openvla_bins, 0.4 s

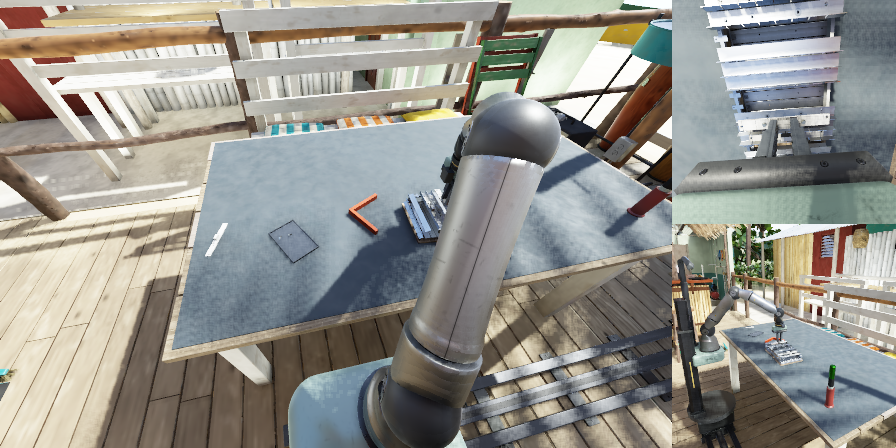R 350 -80 785, -1 66 75, 12 74 -66, 17. Base. Camera 629, 0 -67 -74

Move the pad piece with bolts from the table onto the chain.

129 130 130 126 128 128 26 128 128 128
